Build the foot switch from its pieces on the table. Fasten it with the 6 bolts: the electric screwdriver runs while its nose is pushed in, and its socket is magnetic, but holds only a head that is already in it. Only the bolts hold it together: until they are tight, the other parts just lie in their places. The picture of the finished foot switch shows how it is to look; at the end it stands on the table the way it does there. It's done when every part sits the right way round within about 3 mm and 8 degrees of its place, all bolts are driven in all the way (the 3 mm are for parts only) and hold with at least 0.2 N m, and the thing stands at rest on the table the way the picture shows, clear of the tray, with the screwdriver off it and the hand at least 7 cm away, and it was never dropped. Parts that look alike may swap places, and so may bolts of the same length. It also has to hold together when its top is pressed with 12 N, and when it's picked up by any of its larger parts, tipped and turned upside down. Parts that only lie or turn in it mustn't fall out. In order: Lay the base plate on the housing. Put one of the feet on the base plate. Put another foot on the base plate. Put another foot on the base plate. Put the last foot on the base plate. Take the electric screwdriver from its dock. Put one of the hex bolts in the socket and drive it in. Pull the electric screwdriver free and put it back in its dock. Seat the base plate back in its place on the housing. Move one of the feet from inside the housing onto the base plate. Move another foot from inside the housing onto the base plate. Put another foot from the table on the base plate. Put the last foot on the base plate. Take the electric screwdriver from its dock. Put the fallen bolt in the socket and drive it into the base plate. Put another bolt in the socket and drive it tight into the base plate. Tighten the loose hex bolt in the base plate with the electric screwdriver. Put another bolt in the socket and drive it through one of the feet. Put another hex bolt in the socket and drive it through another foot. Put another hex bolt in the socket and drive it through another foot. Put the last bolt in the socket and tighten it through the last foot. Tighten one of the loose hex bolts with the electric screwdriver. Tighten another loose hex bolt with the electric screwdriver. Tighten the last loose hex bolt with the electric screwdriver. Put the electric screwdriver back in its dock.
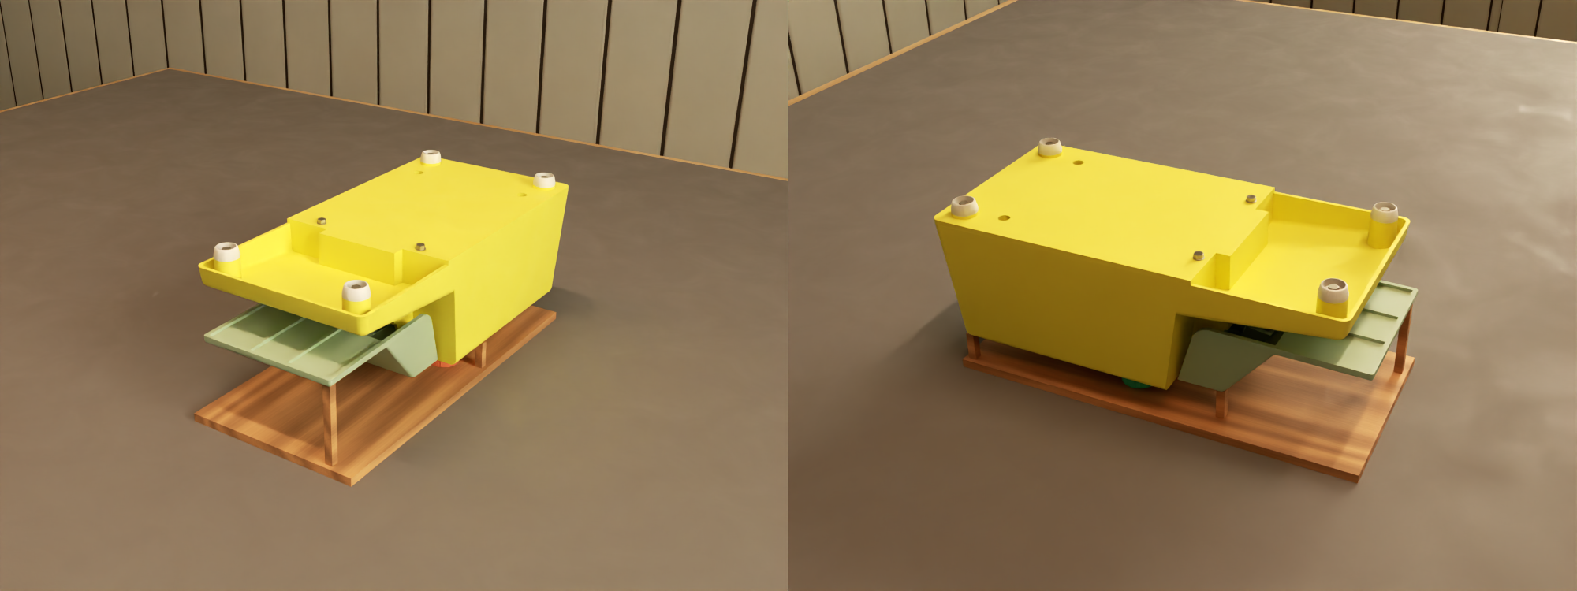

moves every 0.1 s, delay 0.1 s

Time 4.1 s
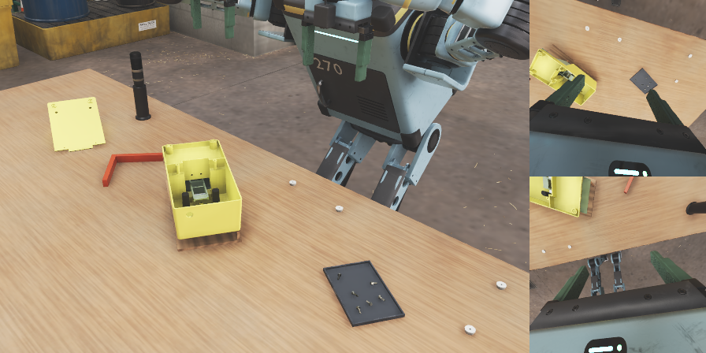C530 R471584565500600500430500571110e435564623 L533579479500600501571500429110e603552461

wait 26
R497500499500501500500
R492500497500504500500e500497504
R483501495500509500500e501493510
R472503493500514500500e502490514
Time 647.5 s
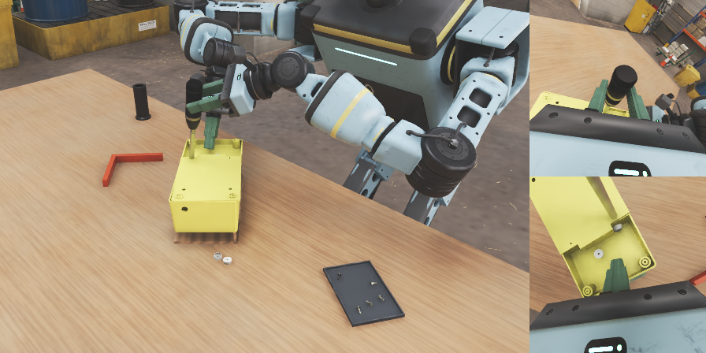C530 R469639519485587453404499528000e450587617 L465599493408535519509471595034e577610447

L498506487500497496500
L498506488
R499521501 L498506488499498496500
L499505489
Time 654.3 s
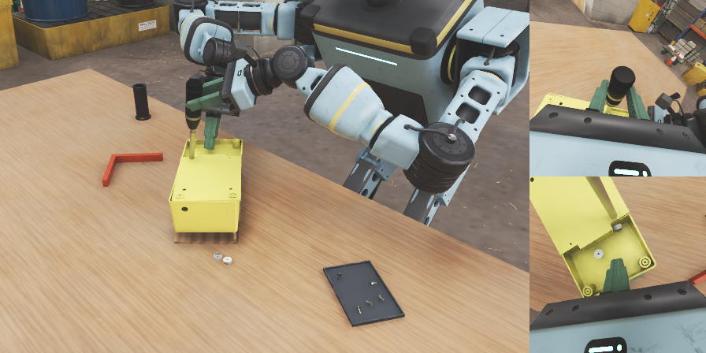C530 R469639519485587454404499528000e450587617 L465599494408536515506477597033e576607447

hold
hold
hold
hold
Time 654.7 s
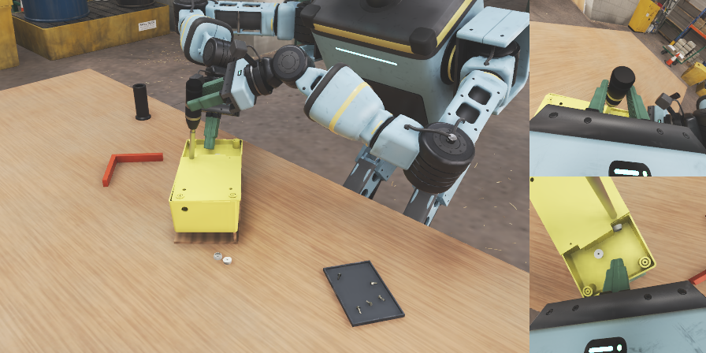C530 R469639519485587454404499528000e450587617 L465599494408536515506477597033e576607447

hold
hold
hold
hold
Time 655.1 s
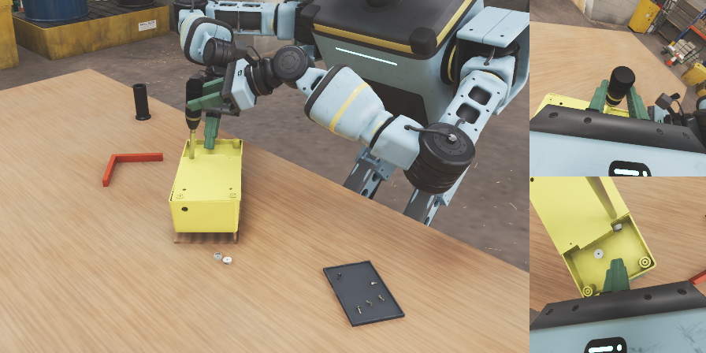C530 R469639519485587454404499528000e450587617 L465599494408536515506476597033e576607447

hold
hold
hold
L498506493501499497516
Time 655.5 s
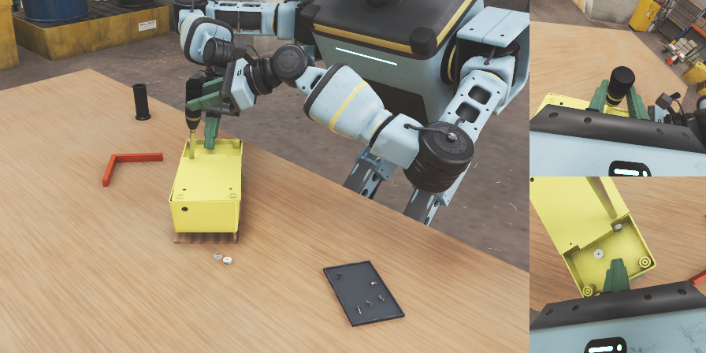C530 R469639519485587454404499528000e450587617 L465599494408537515506477597032e576607447

hold
hold
L498504495
L497503496501498499500
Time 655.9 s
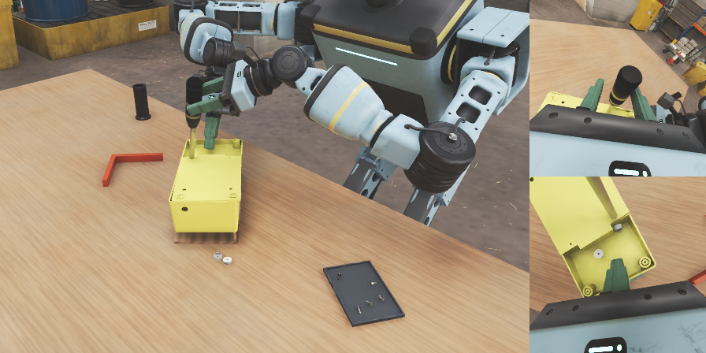C530 R469639519485588454404499528000e450587617 L465599493409538515506476597049e576607447

L495502496501497499500
L494502496500495498500
L491501497500493498500
L490500498500492498500
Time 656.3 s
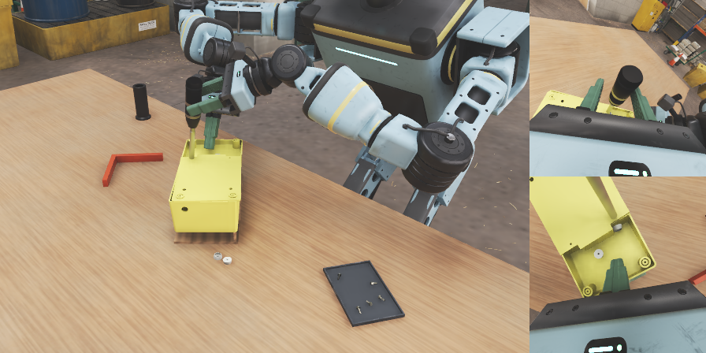C530 R469639519485588454404499528000e450587617 L465600493409539512502475597049e575607448

L490500498500491498500
L491500499500491498500
L492500499500493498500
L494500499500496499500
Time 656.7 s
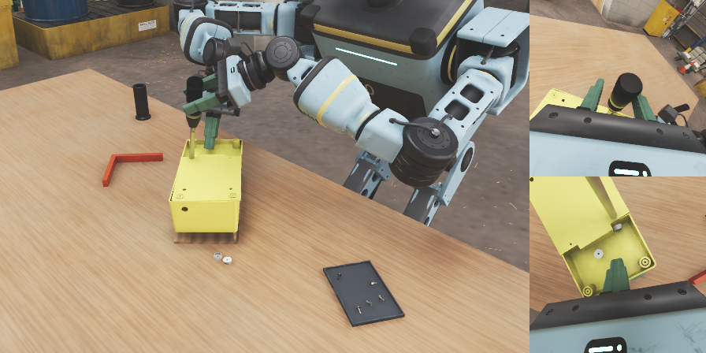C530 R469639519485588454404499528000e450587617 L461599493409541501490476596048e570606452

hold
hold
hold
L498501499500500500460
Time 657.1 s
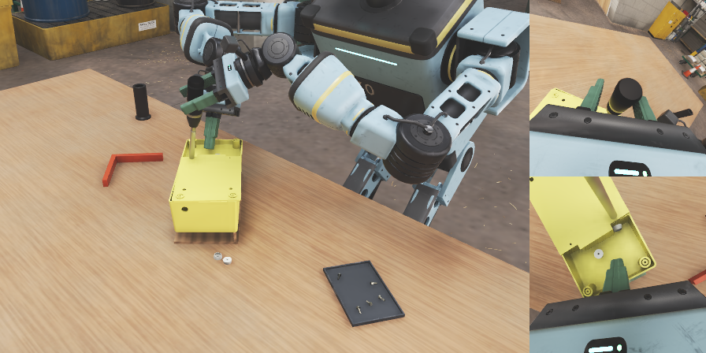C530 R469639519486588454404499528000e450587617 L460599493409542497486476596048e568606453

L498501499500500500460
L498502498501500500460
hold
L499503497501500499500
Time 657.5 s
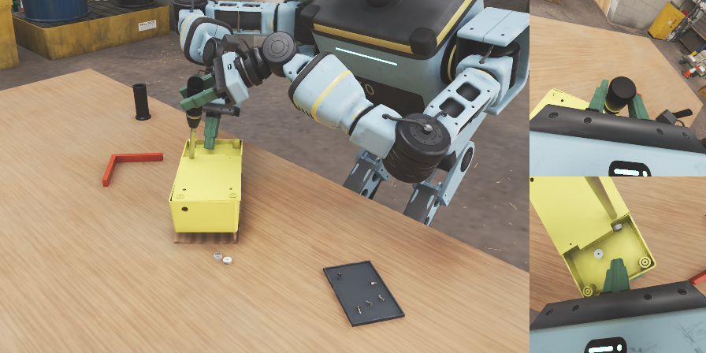C530 R469639519486588454404499528000e450587617 L460599494409541497486476596033e568606453

hold
hold
hold
hold
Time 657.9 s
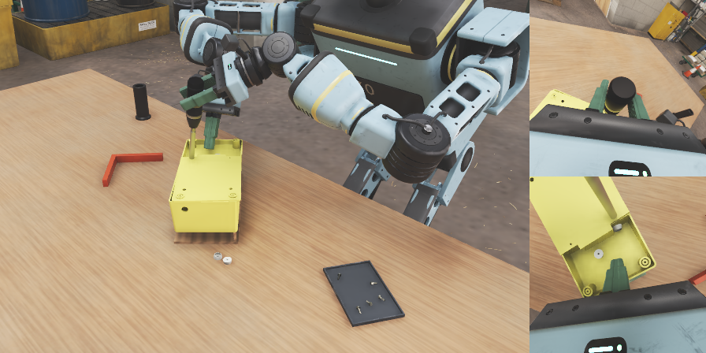C530 R469639519486588454404499528000e450587617 L460599494409541497486477596033e568605453

hold
L498503497
hold
hold
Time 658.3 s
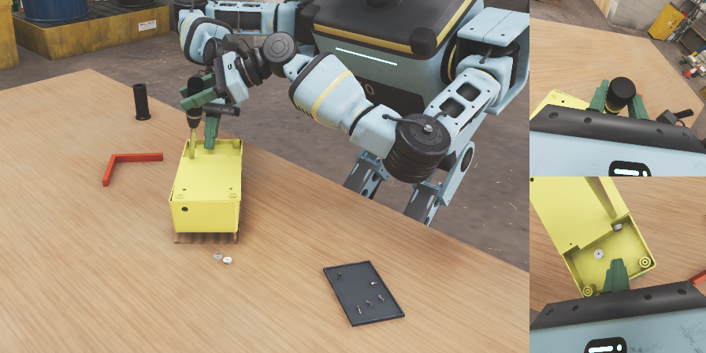C530 R469639519486588454404499528000e450587617 L460598494409541497486477596033e568606453

hold
hold
hold
hold
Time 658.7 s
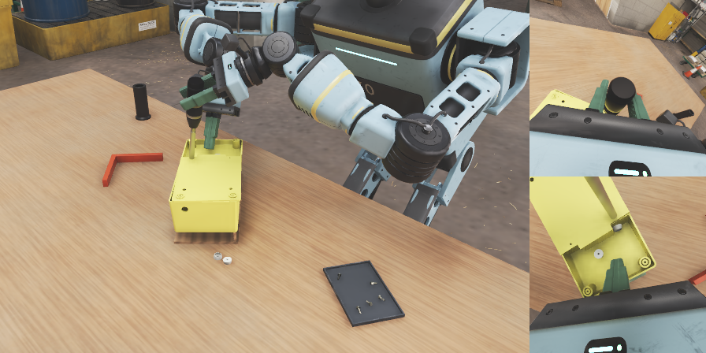C530 R469639519486588454404499528000e450587617 L460598494409541496486478596033e568605453

hold
hold
hold
hold
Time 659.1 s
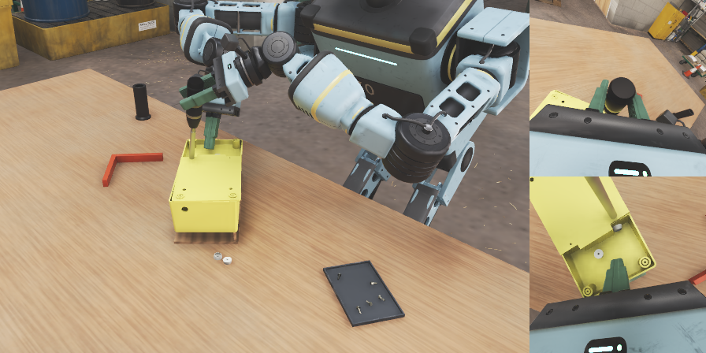C530 R469639519486588454404499528000e450587617 L460598494409541497487478597033e568605453

hold
hold
hold
hold
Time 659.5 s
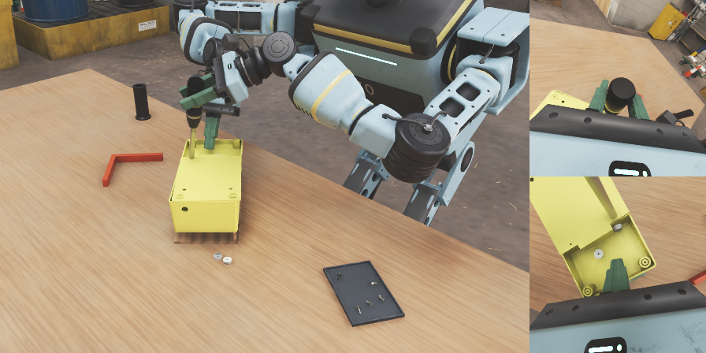C530 R469639519486588454404499528000e450587617 L460598494409540497486477596033e568605453

hold
hold
hold
hold
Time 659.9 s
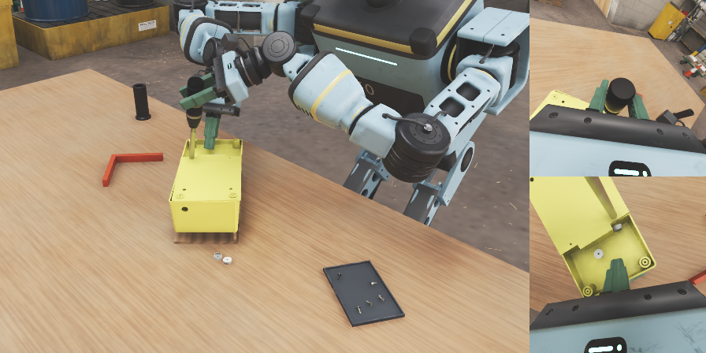C530 R469639519486588454404499528000e450587617 L460598494409541497486478597033e568605453

hold
hold
hold
L499504498
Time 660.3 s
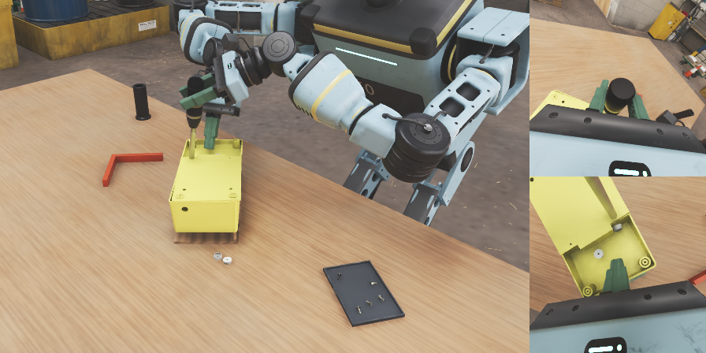C530 R469639519486588454404499528000e450587617 L460598494409540497486477596032e568605453

hold
hold
hold
hold
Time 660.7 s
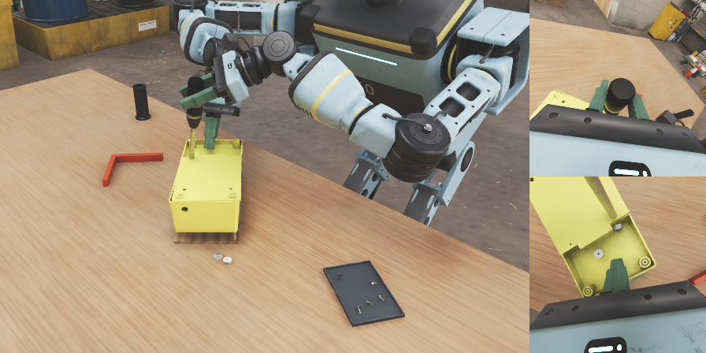C530 R469639519486588454404499528000e450587617 L460598494409541496486478597033e568605453

hold
hold
hold
hold
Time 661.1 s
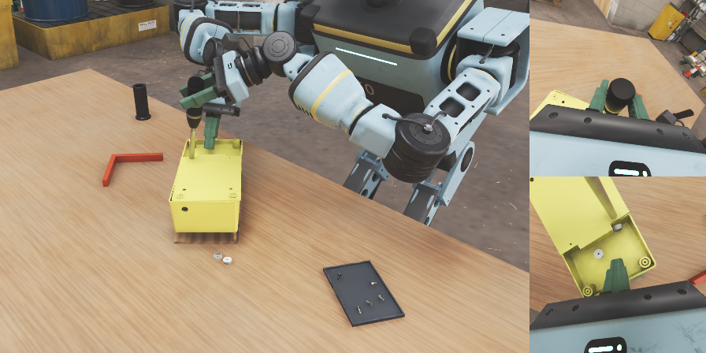C530 R469639519486588454404499528000e450587617 L460598494409540496486478597033e568605453

hold
hold
hold
hold
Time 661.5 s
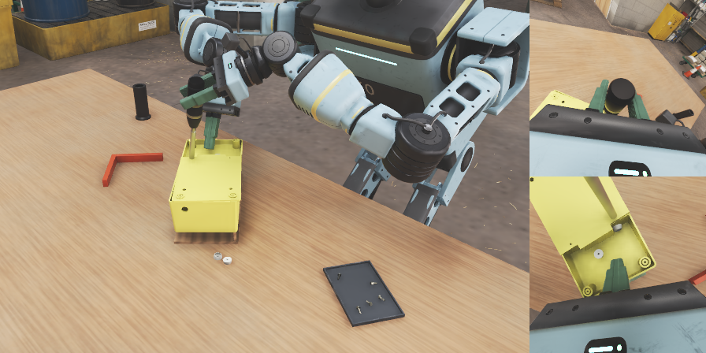C530 R469639519486588454404499528000e450587617 L460598494409540496486478597032e568605453

hold
hold
hold
hold
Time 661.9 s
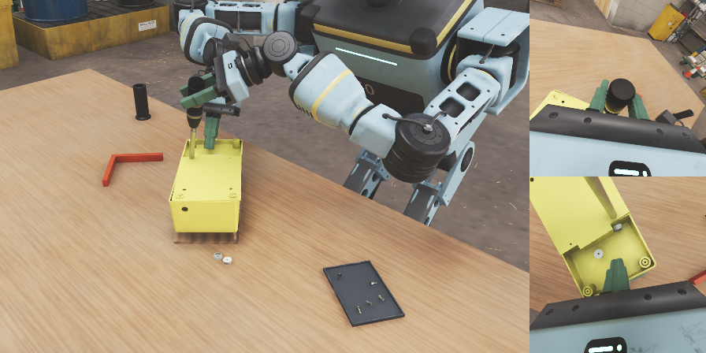C530 R469639519485588454404499528000e450587617 L460598494408540496486478597033e568605453

hold
hold
hold
L498505498502500498500
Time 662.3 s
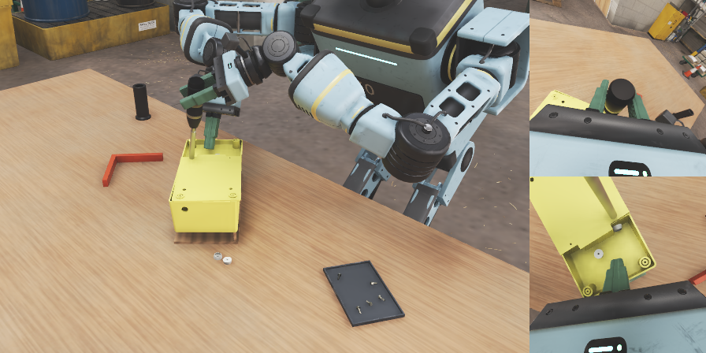C530 R469639519486588454404499528000e450587617 L460598494409540497486478597032e568605453

L498504498
L498504498
L498504498502500498500
hold
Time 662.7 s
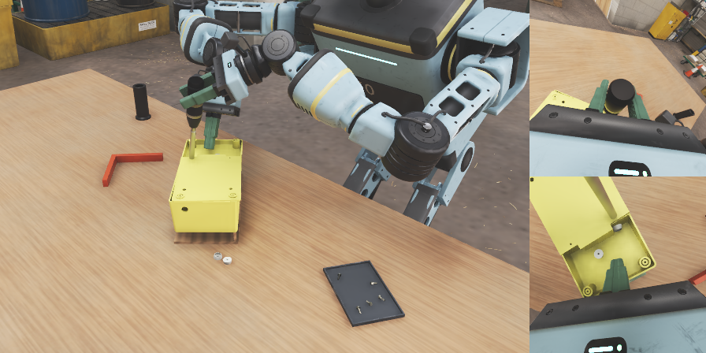C530 R469639519486588454404499528000e450587617 L460598494409541496486478597033e567605453

hold
hold
hold
hold
